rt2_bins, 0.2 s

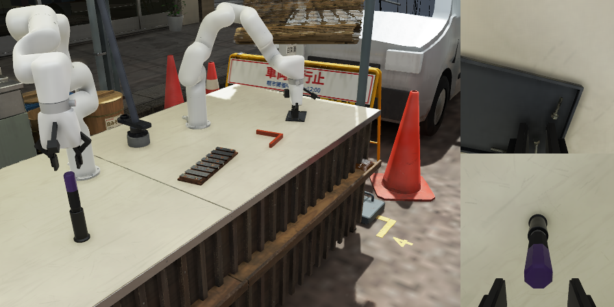R 435 -587 257, 0 0 -100, -68 -73 0, 54. L 414 666 39, 0 0 -100, 64 -77 0, 15. Camera 1492 -1143 757, -58 70 -41, 78 63 -3

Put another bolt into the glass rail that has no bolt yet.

0 128 128 128 128 128 128 101 128 128 125 128 128 126 221
